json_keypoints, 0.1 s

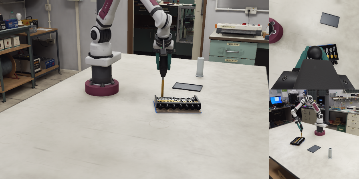R 331 -51 174, -8 46 -88, 98 17 0, 36. Camera 661 -1350 532, -32 89 -33, 94 34 1
{"arm": {"points": [340.2, -106.4, 279.6, 303.0, -55.8, 173.6, 358.2, -46.1, 173.7]}}

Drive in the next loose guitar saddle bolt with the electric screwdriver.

{"arm": {"points": [338.5, -107.4, 281.0, 318.8, -53.8, 174.9, 338.7, -50.3, 174.9]}}
